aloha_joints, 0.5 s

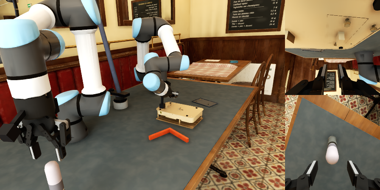R joints -51 3 104 107 90 12, 473 -719 994, -1 1 -100, -89 -45 1, 61. L joints 48 34 84 65 120 -21, 373 57 884, -10 85 -52, -99 -11 0, 22. Camera 914 -887 1257, -59 74 -32, 79 61 -6
[0.830, 0.599, 1.464, 1.139, 2.092, -0.365, 0.26, -0.896, 0.050, 1.814, 1.861, 1.567, 0.208, 0.71]

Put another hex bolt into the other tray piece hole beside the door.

[0.594, 0.274, 1.867, 1.713, 2.063, -0.806, 0.26, -0.895, 0.049, 1.814, 1.861, 1.568, 0.209, 0.72]
